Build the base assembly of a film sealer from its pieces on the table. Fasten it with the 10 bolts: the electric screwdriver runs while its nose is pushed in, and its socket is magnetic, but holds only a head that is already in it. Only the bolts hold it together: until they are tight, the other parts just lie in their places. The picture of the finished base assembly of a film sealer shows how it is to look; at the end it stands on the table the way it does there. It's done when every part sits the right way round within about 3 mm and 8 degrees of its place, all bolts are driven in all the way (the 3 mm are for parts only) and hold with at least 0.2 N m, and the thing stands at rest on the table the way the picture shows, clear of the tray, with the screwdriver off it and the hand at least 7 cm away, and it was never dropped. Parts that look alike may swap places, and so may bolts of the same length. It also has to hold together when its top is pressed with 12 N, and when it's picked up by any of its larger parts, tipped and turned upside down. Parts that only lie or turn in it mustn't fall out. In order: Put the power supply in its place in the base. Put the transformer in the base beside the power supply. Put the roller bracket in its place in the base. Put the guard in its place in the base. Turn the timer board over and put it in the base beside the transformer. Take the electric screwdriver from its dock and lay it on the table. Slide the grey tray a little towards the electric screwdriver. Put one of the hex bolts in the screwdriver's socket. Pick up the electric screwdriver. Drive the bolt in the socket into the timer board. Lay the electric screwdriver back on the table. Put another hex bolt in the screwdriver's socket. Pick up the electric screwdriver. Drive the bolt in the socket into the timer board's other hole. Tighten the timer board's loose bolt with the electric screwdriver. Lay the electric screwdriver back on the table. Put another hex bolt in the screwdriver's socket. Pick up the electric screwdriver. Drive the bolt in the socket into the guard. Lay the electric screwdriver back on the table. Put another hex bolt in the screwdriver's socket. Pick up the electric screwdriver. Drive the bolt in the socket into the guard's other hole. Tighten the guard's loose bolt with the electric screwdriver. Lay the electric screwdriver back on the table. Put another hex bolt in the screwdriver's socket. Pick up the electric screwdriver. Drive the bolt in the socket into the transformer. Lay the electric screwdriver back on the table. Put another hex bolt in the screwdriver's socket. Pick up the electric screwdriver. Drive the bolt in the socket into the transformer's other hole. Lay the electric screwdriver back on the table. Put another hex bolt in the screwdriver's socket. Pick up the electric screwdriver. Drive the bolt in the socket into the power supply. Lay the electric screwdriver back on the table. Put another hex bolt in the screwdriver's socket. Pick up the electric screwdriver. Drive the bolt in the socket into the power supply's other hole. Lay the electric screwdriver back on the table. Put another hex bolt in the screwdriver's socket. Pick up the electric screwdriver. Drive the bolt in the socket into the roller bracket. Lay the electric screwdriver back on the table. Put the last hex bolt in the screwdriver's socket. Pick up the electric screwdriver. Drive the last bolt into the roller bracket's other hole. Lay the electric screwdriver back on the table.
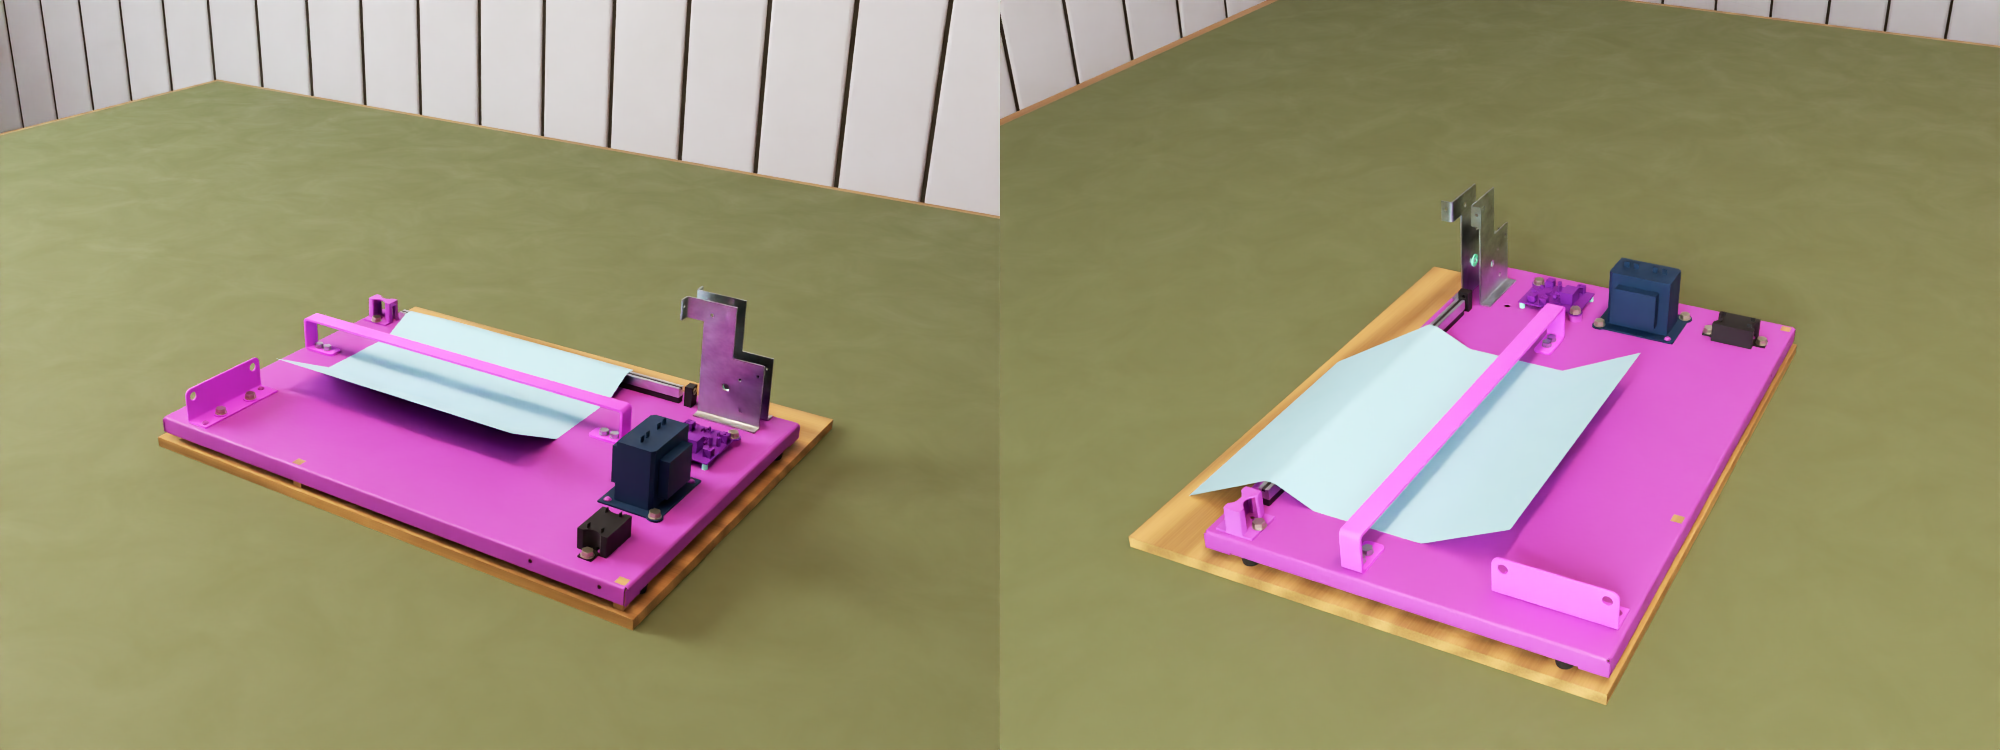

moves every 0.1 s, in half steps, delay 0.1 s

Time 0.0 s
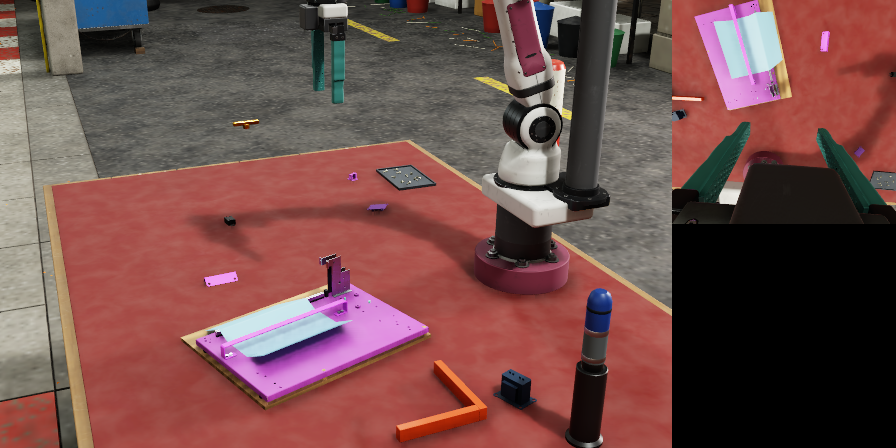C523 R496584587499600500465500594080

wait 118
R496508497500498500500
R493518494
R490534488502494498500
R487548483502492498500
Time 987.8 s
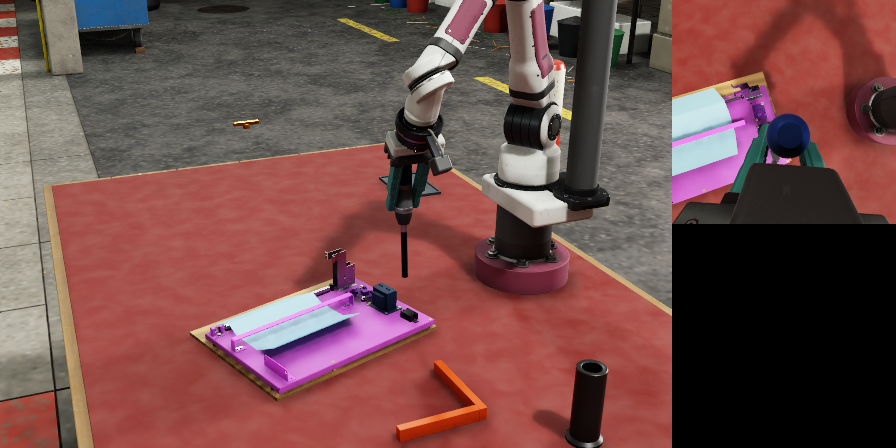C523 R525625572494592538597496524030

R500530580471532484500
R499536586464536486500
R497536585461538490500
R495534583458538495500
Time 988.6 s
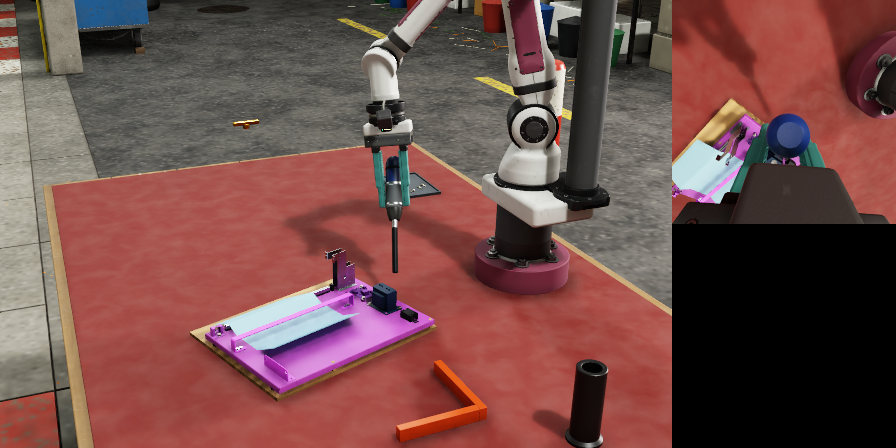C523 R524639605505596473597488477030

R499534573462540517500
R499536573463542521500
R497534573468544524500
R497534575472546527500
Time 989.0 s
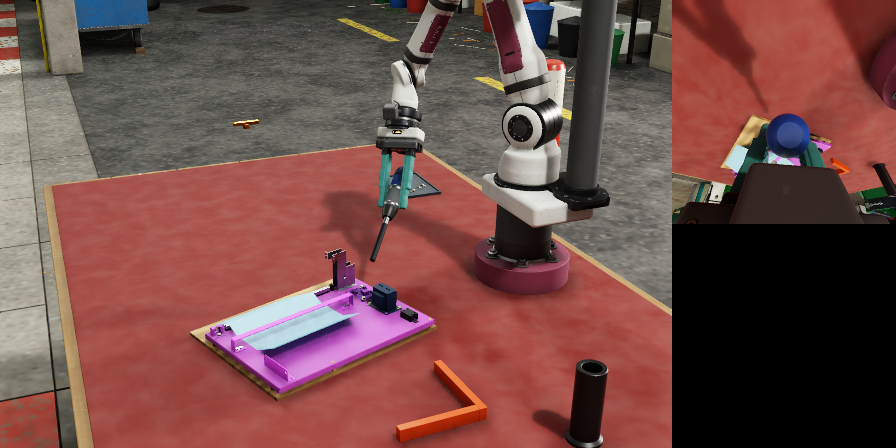C523 R524646621479584449587493452030

R498534577474546527500
R500538582478548528500
R501540586482552529500
R502538590484552527500
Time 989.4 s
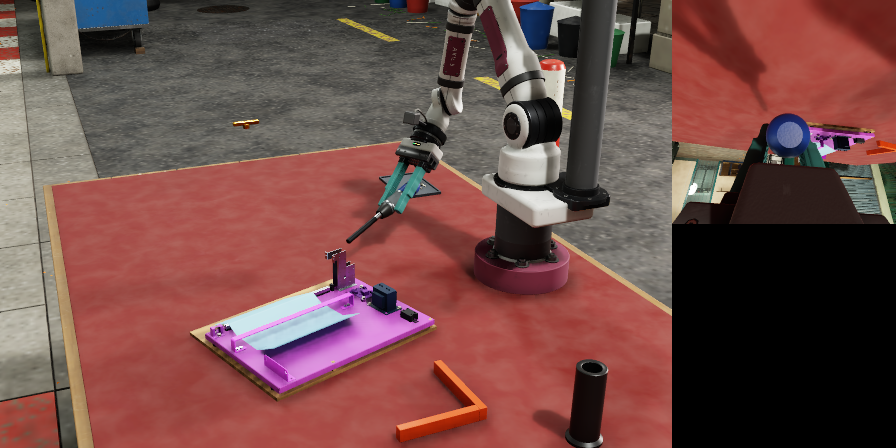C523 R523654638444565449566498425030

R505534595489552524500
R506532591492550521500
R505534585495544515500
R504536568496534511500
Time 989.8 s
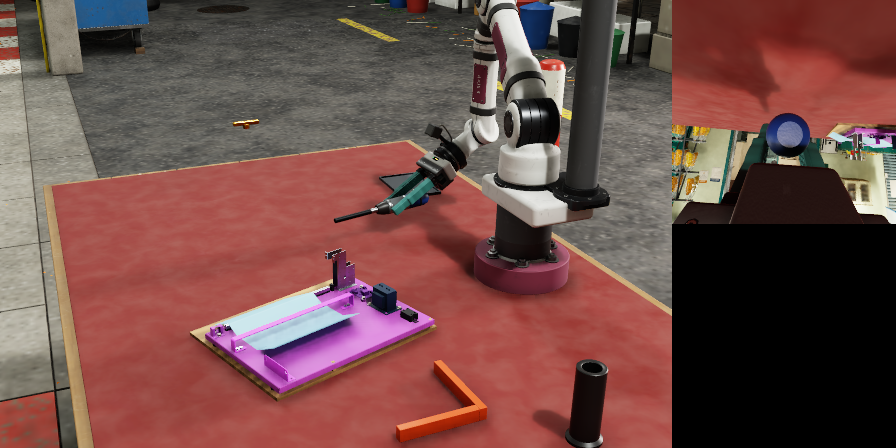C523 R524661657420551469537501407030

R502536551496526507500
R501532533499518504500
R501528516
R501524506500502500500
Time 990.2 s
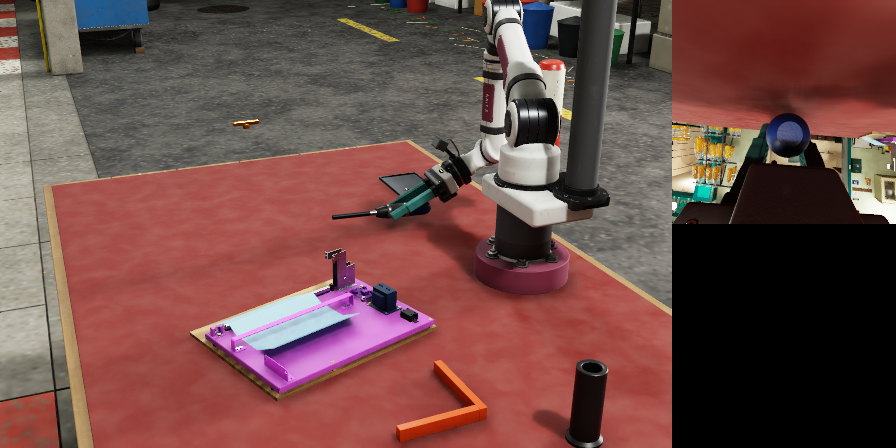C523 R525668665414547479524501403030

R502518502
R502510500
R500506500
R500502500
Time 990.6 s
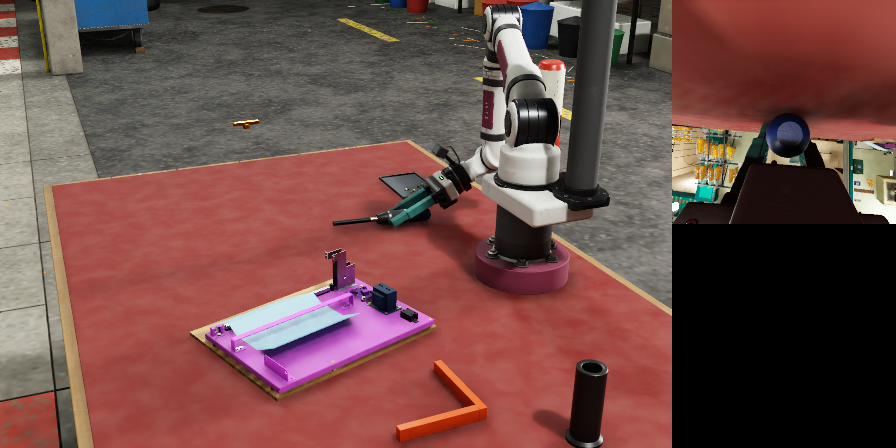C523 R525671666414547479524501403030

hold
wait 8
R500502500500500500515
R500502500500500500503
hold
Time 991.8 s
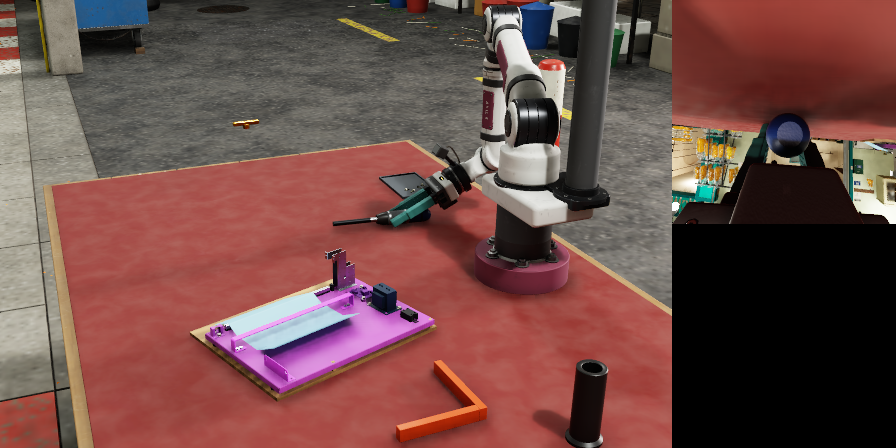C523 R525671666414547479524501403032

hold
hold
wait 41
R500500500500500500509
R500498500
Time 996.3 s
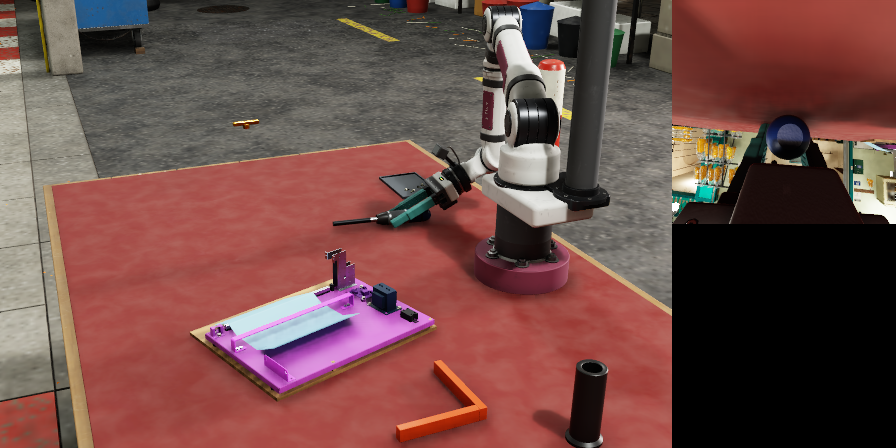C523 R525671666414547479524501403033

R500494500
R500488500
R500480500
R500470500
